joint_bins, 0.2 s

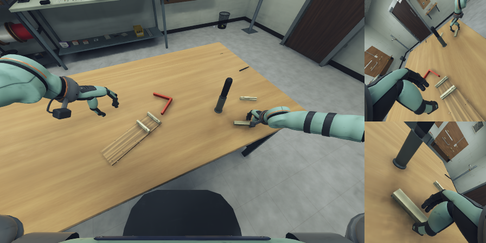R joints 62 77 -87 100 45 -41 89, 519 -362 23, 0 0 -100, 100 -6 0, 36, tips 13 15 104, 18 63 105, 4 64 105. L joints 51 96 -38 132 102 -61 38, 420 252 252, 0 0 -100, -82 57 0, 36, tips 13 -15 105, 17 -64 105, 4 -63 105. Torso joints 236. Base. Head 0 48. Camera 140 0 589, 56 0 -83, 0 -100 0

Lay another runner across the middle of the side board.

126 126 129 126 125 129 129 114 128 128 128 128 128 128 128 128 128 128 128 128 128 128 128 128 112 128 128 128 128 128 128 128 128 128 128 128 128 128 128 128
